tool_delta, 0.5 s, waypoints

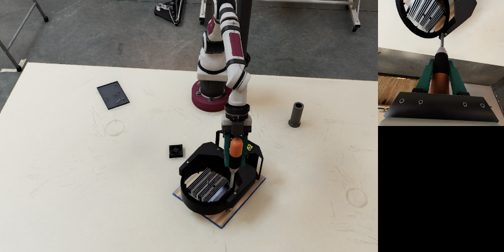R 128 996 782, -1 89 -45, 100 1 0, 35. Camera 1267, 0 73 68, 100 0 0

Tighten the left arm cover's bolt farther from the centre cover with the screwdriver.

R497513514499499500490
